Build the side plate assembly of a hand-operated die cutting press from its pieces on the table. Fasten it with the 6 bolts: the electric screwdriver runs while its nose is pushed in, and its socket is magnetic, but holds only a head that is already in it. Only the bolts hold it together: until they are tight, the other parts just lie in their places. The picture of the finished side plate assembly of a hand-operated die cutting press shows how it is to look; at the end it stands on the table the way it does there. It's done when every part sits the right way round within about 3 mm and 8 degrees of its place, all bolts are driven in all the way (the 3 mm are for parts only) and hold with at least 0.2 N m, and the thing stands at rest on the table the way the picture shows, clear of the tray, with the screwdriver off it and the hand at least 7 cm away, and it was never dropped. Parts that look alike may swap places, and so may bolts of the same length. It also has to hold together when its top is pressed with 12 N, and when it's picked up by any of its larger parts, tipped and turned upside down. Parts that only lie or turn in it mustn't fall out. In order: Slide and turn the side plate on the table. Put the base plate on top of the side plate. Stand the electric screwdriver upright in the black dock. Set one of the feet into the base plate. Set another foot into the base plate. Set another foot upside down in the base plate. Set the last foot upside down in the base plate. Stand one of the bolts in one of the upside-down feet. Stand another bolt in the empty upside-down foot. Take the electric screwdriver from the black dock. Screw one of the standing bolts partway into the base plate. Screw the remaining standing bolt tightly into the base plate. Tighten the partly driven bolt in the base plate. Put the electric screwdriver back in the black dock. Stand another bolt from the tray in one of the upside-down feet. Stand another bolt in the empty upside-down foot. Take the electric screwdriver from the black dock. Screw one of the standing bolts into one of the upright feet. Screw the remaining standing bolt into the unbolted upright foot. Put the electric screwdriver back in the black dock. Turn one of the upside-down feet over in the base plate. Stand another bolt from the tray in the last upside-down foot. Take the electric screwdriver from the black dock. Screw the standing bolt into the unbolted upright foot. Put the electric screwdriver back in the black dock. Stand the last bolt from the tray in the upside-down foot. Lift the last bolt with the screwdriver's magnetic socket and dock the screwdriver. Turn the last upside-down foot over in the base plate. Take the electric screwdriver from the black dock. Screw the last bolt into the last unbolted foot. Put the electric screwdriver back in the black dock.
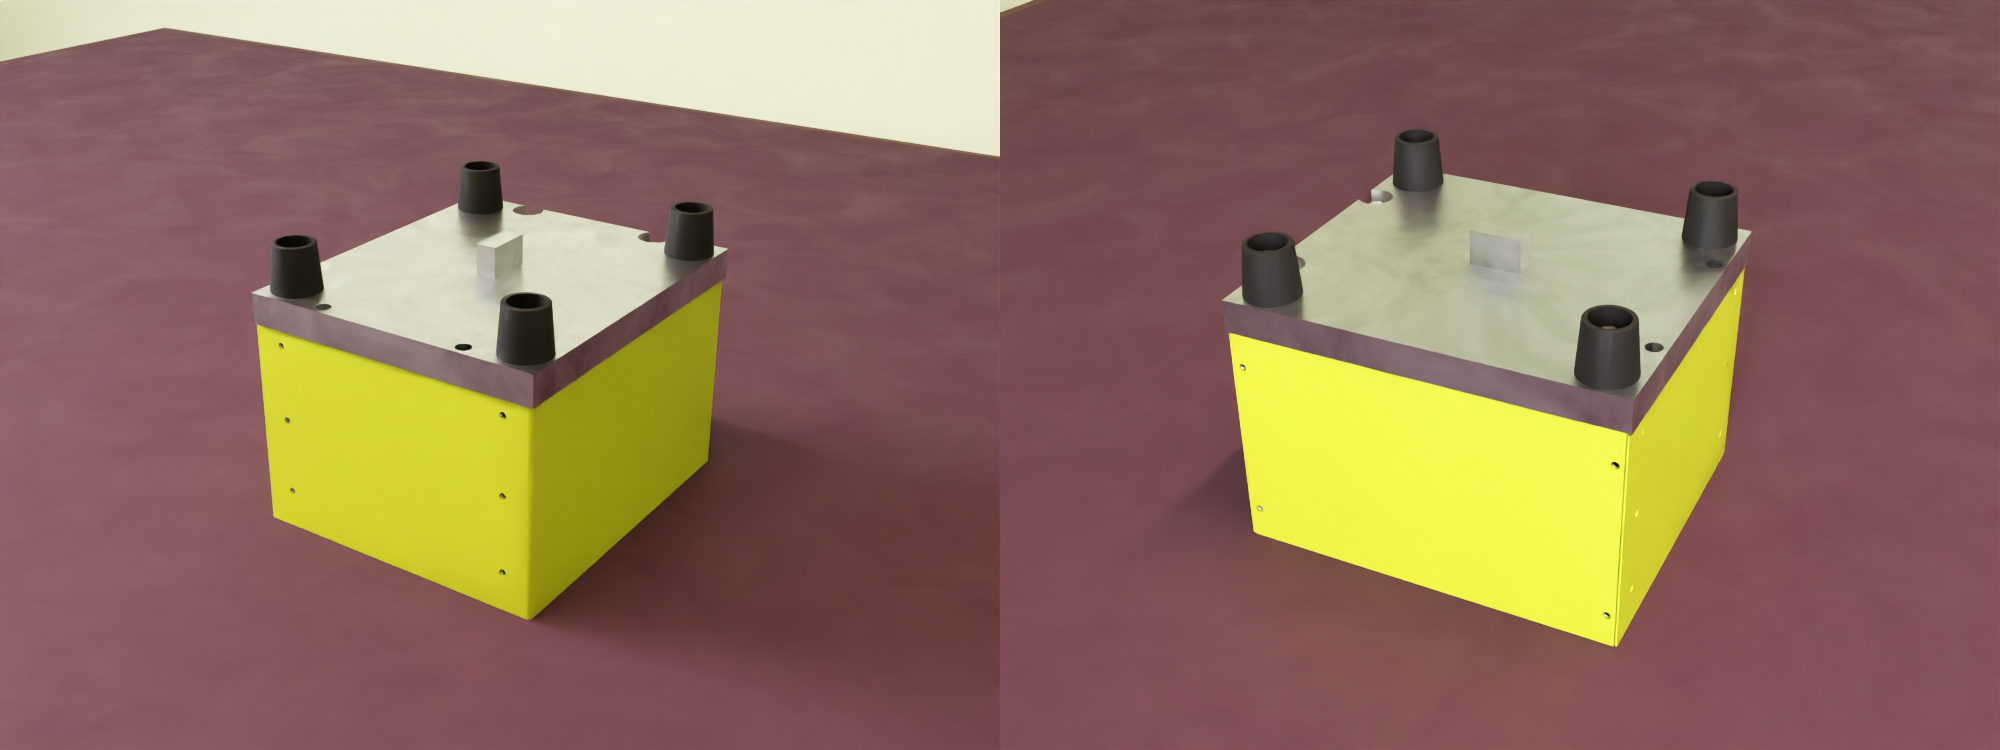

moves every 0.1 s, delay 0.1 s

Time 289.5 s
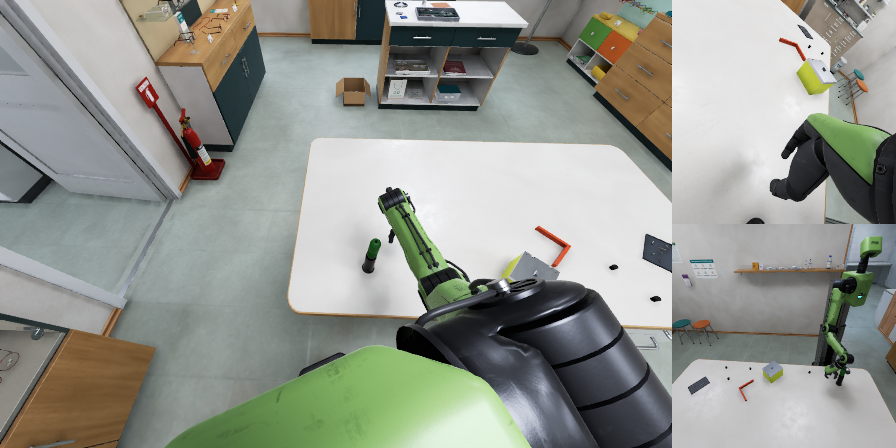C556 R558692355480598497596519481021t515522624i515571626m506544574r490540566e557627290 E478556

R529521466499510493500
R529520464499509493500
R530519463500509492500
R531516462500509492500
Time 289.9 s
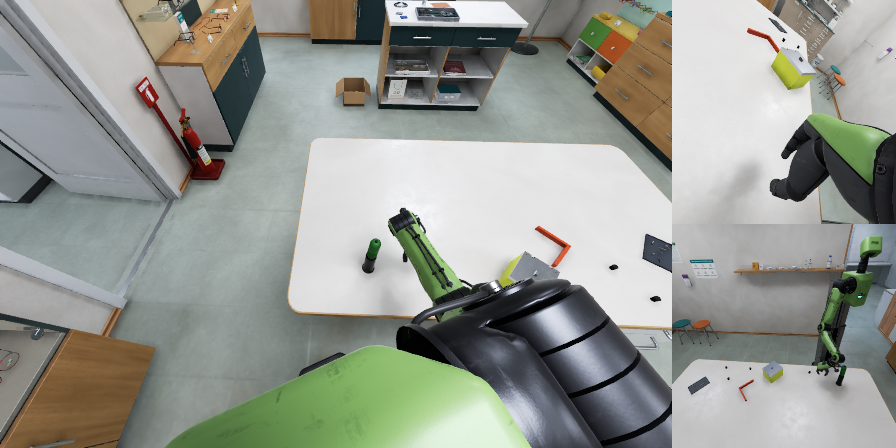C556 R570701340489599498594509467021t515522624i515571626m506544574r490540566e563629280 E478556

R530513462500509492500
R528511464500508492500
R525509468500507493500
R519506476500505495500
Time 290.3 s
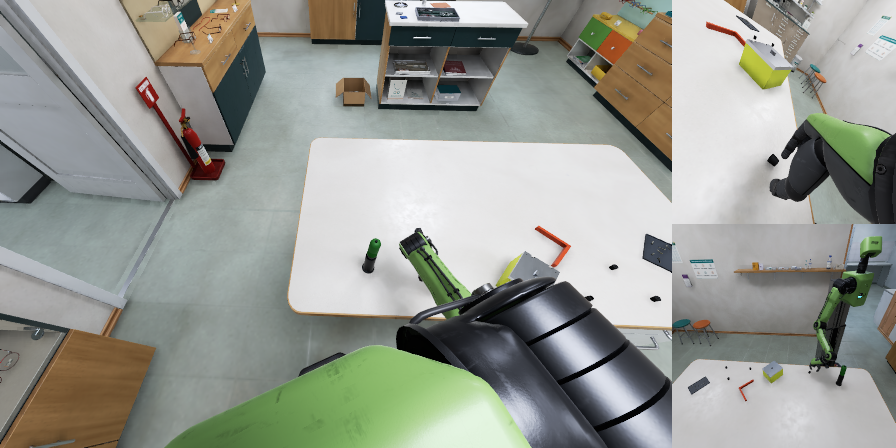C556 R583707324501600499589499455021t515522624i515571626m506544574r490540566e570630270 E478556

R512503485500503496500
R506501492500502498500
hold
hold
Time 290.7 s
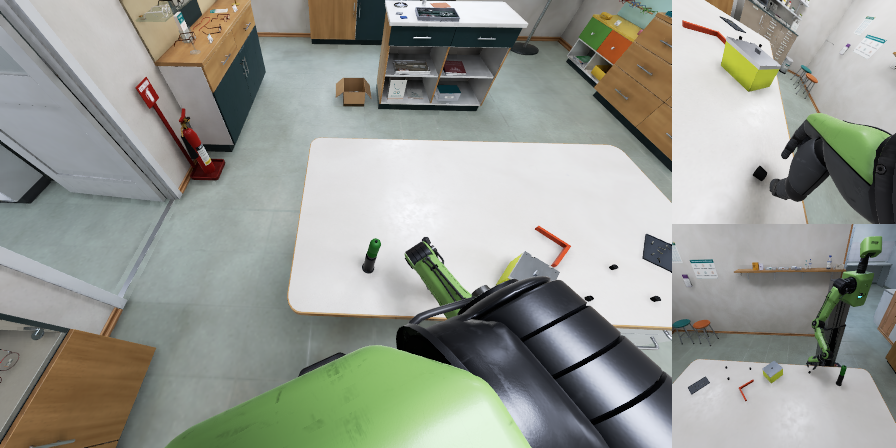C556 R588708319505600499587495451021t515522624i515571626m506544574r490540566e573629266 E478556

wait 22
R500501501
R501504502
R502508504500500501500
R503513506
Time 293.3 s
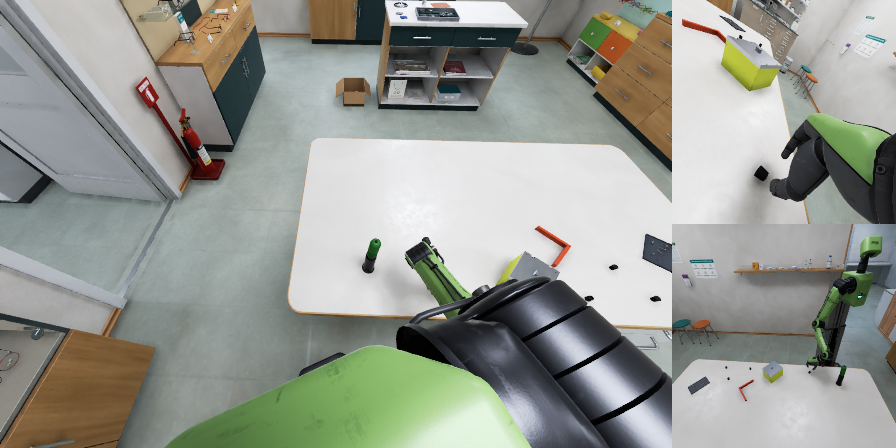C556 R588709319505600499587495451021t515522624i515571626m506544574r490540566e573629266 E478556

R504516507500501502500
R503515505
R501512502501500502500
R500509500501500501500
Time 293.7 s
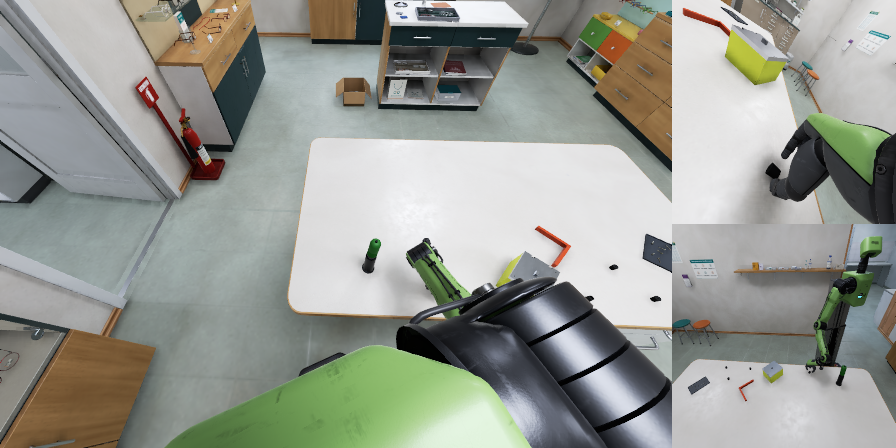C556 R590715321502600499587497451021t515522624i515571626m506544574r490540566e570629271 E478556

R500507498
R500506499500500501500
R500505499
R500503500
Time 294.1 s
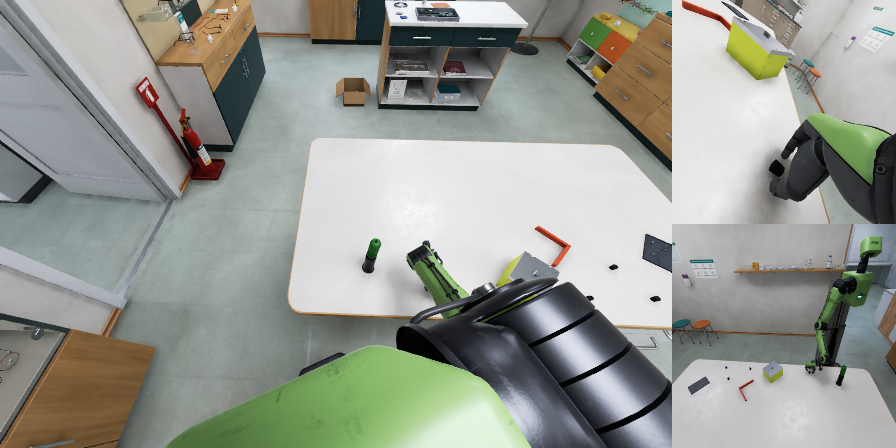C556 R590718321501600499587499451021t515522624i515571626m506544574r490540566e569630272 E478556

R500502500
hold
R499500500
hold
hold
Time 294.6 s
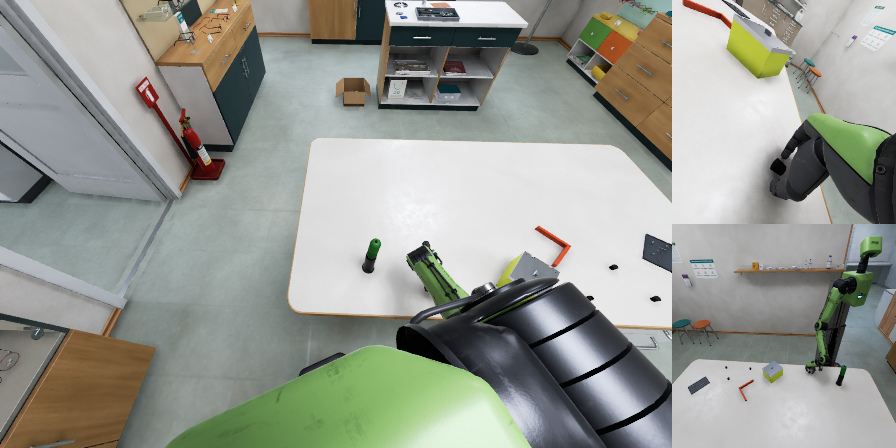C556 R590719321500600499587499451021t515522624i515571626m506544574r490540566e568630272 E478556

Rt500505500i500494500
hold
Ri500494500
Rt499504500i500494500
Rt500503500i501494500
